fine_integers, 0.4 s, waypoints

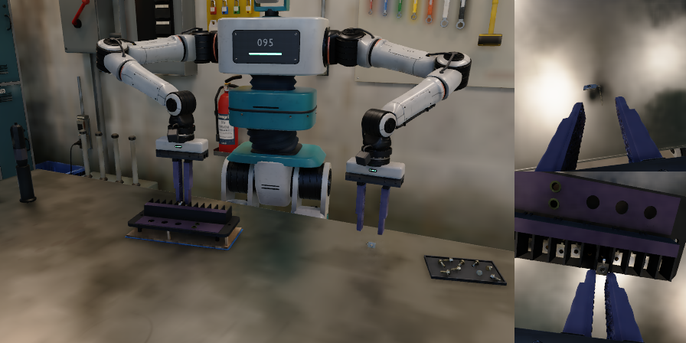R 425 -156 71, 0 -2 -100, 3 -100 2, 13. L 417 338 43, 0 0 -100, -20 -98 0, 40. Base. Camera 1460 332 495, -92 -25 -29, -26 97 0
42512,-15569,7098,31176,439,-35,1259,41712,33764,4310,-31251,3078,1,4000,0,0,0

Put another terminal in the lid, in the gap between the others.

42535,-15684,7025,31408,454,23,0,41716,33774,4298,-31255,3077,2,4000,0,-6,1
